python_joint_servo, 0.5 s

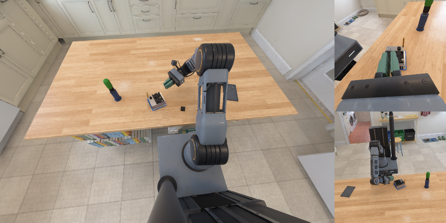R joints 5 43 95 53 98 31, 460 114 129, -47 83 -29, 86 50 4, 7. Torso joints 405. Base. Camera 4 159 654, 47 -5 -88, -11 -99 0
arm.servo_j([0.086, 0.753, 1.665, 0.917, 1.712, 0.543])
arm.gripper.move(0.007)
torso.move(0.405)
base.move(0.000, 0.000, 0.000)

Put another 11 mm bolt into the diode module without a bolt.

arm.servo_j([-0.074, 0.948, 1.519, 1.069, 1.811, 0.620])
arm.gripper.move(0.000)
